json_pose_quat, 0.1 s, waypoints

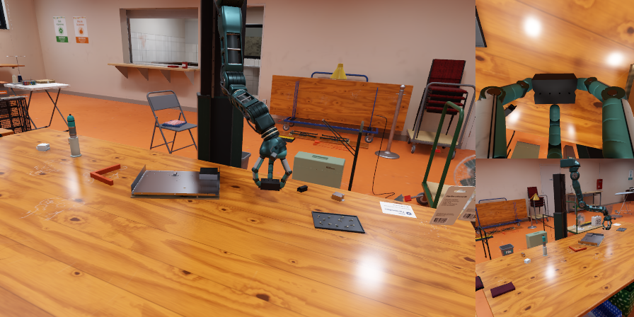R 461 113 74, 0 0 -100, -71 -70 0, 61, tips 0 -45 152, 39 22 152, -23 13 149. Base. Camera 1385 -189 494, -92 18 -34, 17 98 5
{"arm": {"position": [0.461, 0.113, 0.074], "rotation": [0.001, -0.923, 0.386, -0.002], "gripper": 0.061, "thumb": [0.000, -0.045, 0.152], "index": [0.039, 0.022, 0.152], "middle": [-0.023, 0.013, 0.149]}, "base": [0.000, 0.000, 0.000]}

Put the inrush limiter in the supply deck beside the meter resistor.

{"arm": {"position": [0.436, 0.067, 0.089], "rotation": [-0.001, -0.920, 0.391, 0.000], "gripper": 0.047, "thumb": [0.000, -0.032, 0.150], "index": [0.022, 0.012, 0.148]}, "base": [0.000, 0.000, -0.001]}
